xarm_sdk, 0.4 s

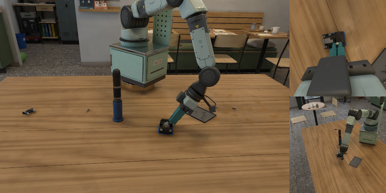R 228 387 41, 34 -40 -85, -84 -53 -8, 7. Camera 868 742 508, -70 -55 -45, -63 77 3
arm.set_servo_cartesian([228.3, 387.3, 41.3, -174.4, -30.9, -60.6])
arm.set_gripper_position(61)

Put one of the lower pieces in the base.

arm.set_servo_cartesian([228.3, 387.3, 39.5, -174.4, -30.8, -60.6])
arm.set_gripper_position(4)
